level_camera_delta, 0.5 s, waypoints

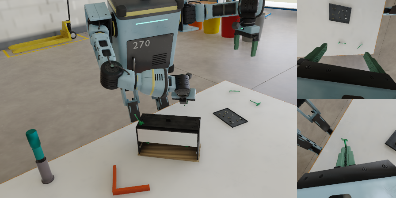R 145 644 1134, 15 77 62, 97 0 -24, 4. L 433 404 1171, 0 100 0, -36 0 93, 110. Base. Camera 716, -3 48 88, 100 7 0

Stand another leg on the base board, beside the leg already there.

R447479486512554525496 L500500500 B500500500
